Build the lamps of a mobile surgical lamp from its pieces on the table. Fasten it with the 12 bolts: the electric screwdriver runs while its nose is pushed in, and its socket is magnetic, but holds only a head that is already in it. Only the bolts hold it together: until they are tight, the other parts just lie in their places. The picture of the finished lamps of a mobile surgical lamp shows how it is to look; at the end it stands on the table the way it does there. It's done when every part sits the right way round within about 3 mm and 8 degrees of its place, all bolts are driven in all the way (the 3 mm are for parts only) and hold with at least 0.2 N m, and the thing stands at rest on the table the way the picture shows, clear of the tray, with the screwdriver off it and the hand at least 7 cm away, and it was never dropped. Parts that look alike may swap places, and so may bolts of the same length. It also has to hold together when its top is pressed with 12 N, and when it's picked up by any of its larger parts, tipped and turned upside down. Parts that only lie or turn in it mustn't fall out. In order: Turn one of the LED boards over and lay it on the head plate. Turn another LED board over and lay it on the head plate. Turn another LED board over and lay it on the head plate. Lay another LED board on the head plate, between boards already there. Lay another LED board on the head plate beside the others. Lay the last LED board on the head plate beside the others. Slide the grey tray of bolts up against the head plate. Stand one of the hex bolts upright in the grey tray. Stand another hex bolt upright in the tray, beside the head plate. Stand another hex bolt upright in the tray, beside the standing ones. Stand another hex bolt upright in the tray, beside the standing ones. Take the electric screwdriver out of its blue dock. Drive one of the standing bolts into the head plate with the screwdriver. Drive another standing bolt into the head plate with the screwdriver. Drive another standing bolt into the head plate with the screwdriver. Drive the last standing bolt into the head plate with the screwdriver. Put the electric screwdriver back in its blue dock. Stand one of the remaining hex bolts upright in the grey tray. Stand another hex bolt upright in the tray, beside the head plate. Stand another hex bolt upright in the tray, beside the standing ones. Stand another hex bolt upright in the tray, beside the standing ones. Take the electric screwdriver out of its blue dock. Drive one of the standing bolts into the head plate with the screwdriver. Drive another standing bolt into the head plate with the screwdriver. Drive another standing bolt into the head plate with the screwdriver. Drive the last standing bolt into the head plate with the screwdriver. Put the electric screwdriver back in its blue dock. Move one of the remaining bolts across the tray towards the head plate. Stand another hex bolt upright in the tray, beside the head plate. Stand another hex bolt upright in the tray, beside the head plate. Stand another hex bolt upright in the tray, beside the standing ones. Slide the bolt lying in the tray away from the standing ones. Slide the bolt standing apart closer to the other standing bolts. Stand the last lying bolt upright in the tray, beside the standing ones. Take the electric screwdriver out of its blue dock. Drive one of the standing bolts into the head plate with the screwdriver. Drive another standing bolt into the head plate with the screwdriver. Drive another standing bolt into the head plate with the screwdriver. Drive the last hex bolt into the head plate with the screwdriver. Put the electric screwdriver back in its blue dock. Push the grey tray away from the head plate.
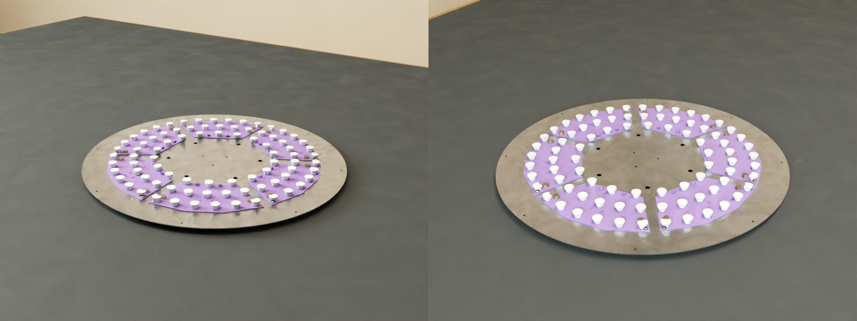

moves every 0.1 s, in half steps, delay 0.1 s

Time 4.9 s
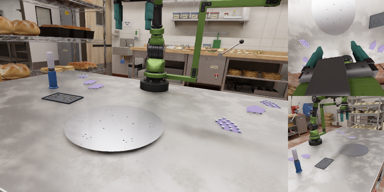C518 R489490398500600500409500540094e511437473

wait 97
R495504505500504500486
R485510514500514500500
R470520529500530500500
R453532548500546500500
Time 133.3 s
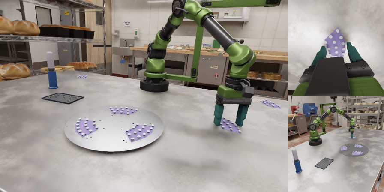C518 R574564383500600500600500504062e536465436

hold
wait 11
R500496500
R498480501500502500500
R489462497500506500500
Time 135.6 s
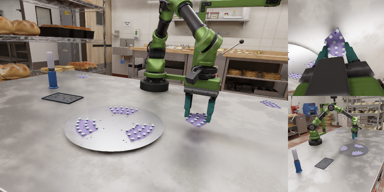C518 R538555372501600500582499443056e521460438

R397496470500552500500
R394494468500552500500
R394494468500550500500
R396496466500550500500e474526482
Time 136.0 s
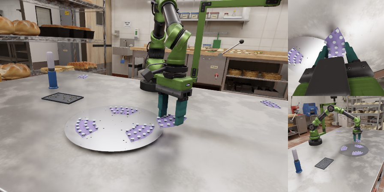C518 R517554366501600500558499419056e515462436

R396500468501552502500
R396500468499552502500
R396500466498552501500
R400500467500550500500
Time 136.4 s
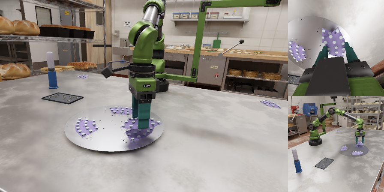C518 R492554358501600499518499402056e506471430

R412508472500544500500
R428516478498536501500
R455526487498524501500
R480530493
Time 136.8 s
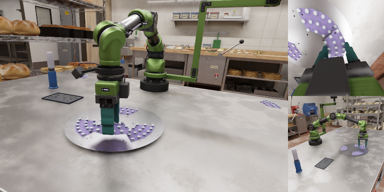C518 R477557353501600499490499400056e499483426

R493522498
R498508499500500500500
R500500500
hold
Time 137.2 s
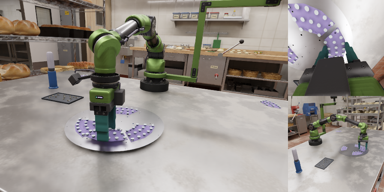C518 R476560353501600499489499401056e499485425

hold
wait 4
R502502499
R502508499
R502512501
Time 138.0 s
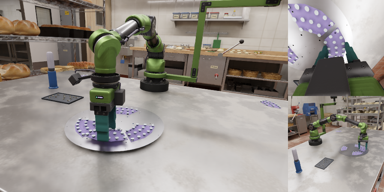C518 R476560353501600499490499401056e499484425

R502510501
R502506499
hold
hold
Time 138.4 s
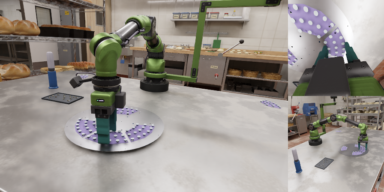C518 R476562353501600499489499401056e499485425

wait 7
R498500501
R499500502
hold
hold
R500502500
R500504500
hold
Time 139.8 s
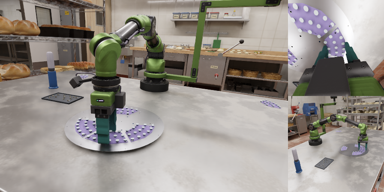C518 R476562353501600499490499401056e499485425

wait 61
R500502500500502500511
hold
hold
hold
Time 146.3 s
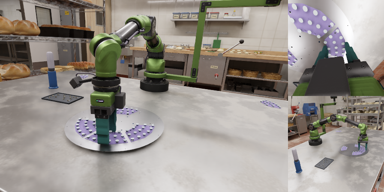C518 R476562353501600499489499401056e499485425

hold
hold
R499488502
R498470507500502500500
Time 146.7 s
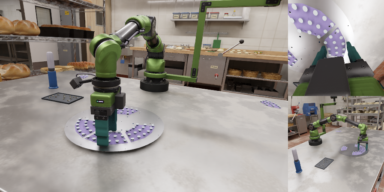C518 R476562353501600499489499401067e499485425

R490460525500516500513
R478466556500538500500
R468478581500554500500
R465488594500560500500
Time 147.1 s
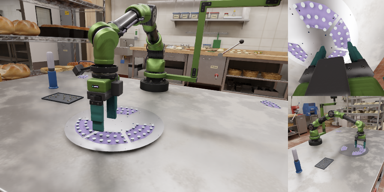C518 R472555362500600498470499405079e499475430

R462496599502564499500
R461500602502564499500
R459502602502564499500
R459504600502564499500e505464536
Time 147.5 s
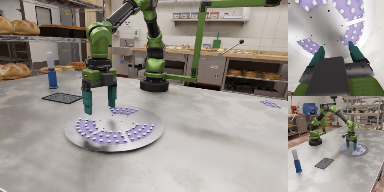C518 R463554386500600498425499434080e500457443

R459504600502562499500
R462500599502562499500
R462498597502564499500
R463498595502564499500
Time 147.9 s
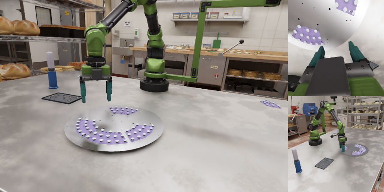C518 R455555405500600499404500471080e500452449

R461498595500562500500
R460498598500562500500
R457498601502564499500
R457498601502564499500
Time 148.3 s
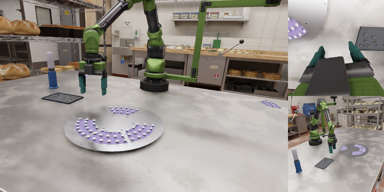C518 R447554426500600499402500519080e499447456

R458500598502562499500e487496514
R457502594500562500500
R459502594500562500500
R460500598502564499500
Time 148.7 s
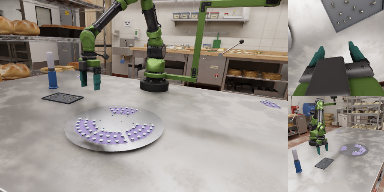C518 R437554448500600499422500562080e496446460

R461498600502564499500
R458498598500562500500
R458498596500562500500
R461498593500564500500
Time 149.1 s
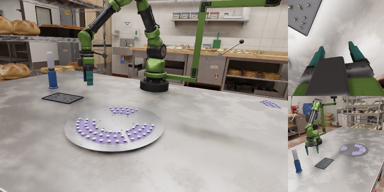C518 R428554469500600500459500591080e489447463

R463498595500564500500e461520502
R461498595500562500500
R462498597502562499500
R462498599502564501500
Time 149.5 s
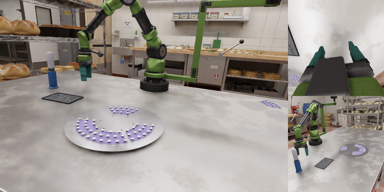C518 R419554493500600500513500599080e477452465

R461498600501564502500
R459498600500562500500
R459498600500562500500
R461498600500562500500
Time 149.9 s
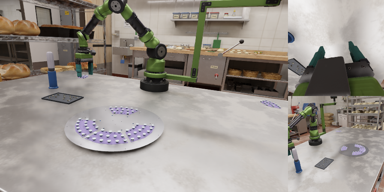C518 R411553512500600500552500585080e467458469

R462498599501564502500
R462500597501564502500
R461500595500562500500
R461500593500562500500
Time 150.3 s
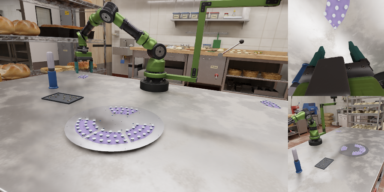C518 R403553534500600499586500551080e455468480

R462504591502560501500e458560561
R468512587502556501500e462568558
R476522564501540502500e471564545
R486530533501520502500
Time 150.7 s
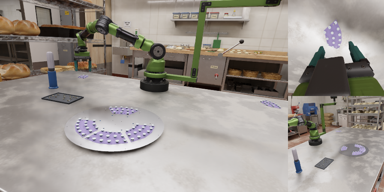C518 R395555554500600499600500508080e444485496

R494526510501508502500
hold
R500502500
hold
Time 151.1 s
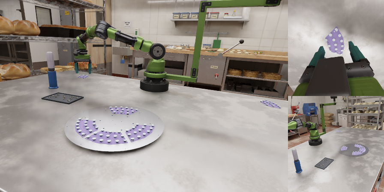C518 R394559555500600499600501504080e444487497

R500500500
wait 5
R498510499500498500500
R498520499
R498526499502498499500
R498524501e492524494
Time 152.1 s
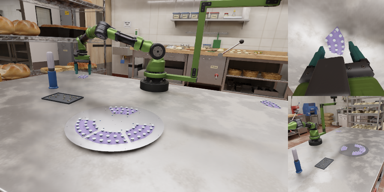C518 R394561555499600499600501505080e443488497

R498516499
R500504500
hold
hold
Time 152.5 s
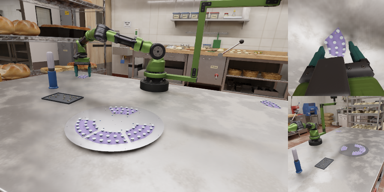C518 R394564555500600500600500506080e442491496

R500500500500500500474
hold
hold
hold
hold
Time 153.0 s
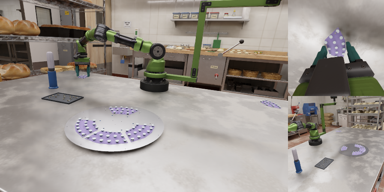C518 R394564555500600500600500506057e442491496

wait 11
R499490498500498500500
R501470496
R508458477500490500500
R522460444499474498500
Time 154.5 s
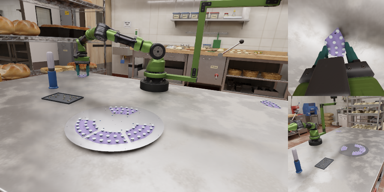C518 R394561554499600500600501507056e443489495

R533472416499464498500
R538486403500458500500e536450412
R541494398500456500500
R543498397499456498500
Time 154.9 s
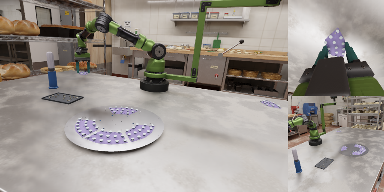C518 R400555539499600500595501530056e449478480

R543502397499456498500
R541506398499456498500
R541506398500456500500e558468437
R541502398500456500500
